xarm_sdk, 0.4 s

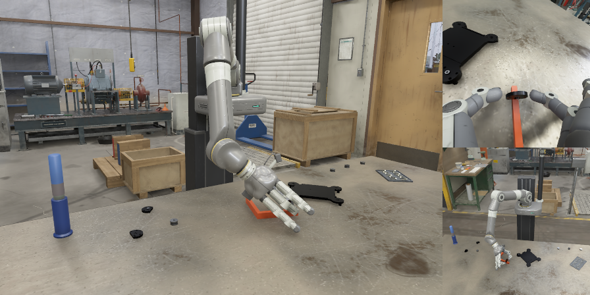R 637 -105 25, 40 66 -64, 89 -44 10, 50, tips 0 -38 160, 30 125 157, 0 35 162, -30 121 160. Base. Camera 1325 -763 426, -84 49 -22, 50 86 0
arm.set_servo_cartesian([637.4, -104.7, 25.3, 170.7, -49.8, 70.8])
arm.set_gripper_position(281)
arm.move_thumb(0.0, -38.3, 160.4)
arm.move_index(30.3, 124.6, 156.5)
arm.move_middle(0.0, 35.4, 162.0)
arm.move_ring(-30.3, 121.1, 160.2)
base.move(0.0, 0.0, 0.0)

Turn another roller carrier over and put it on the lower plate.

arm.set_servo_cartesian([638.1, -106.3, 24.2, 170.7, -49.8, 70.7])
arm.move_thumb(0.0, -38.4, 159.6)
arm.move_index(30.3, 124.0, 157.1)
arm.move_middle(0.0, 35.7, 162.1)
arm.move_ring(-30.3, 125.5, 155.9)
